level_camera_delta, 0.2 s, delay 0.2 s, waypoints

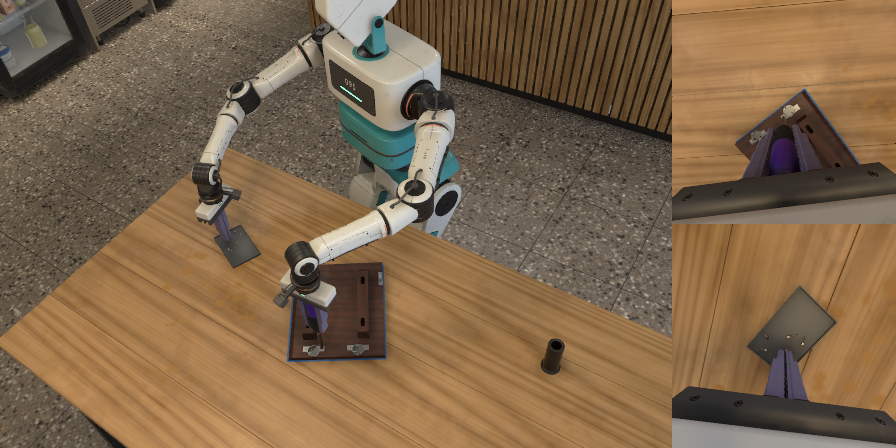R -493 1449 1311, 0 100 -1, -43 -1 -90, 2. L -187 1340 895, 0 100 0, -86 0 52, 31. Base. Camera 1479, -8 74 67, 99 10 0

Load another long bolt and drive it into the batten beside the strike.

R518476515486505486499 L501503501500501500492 B500500501
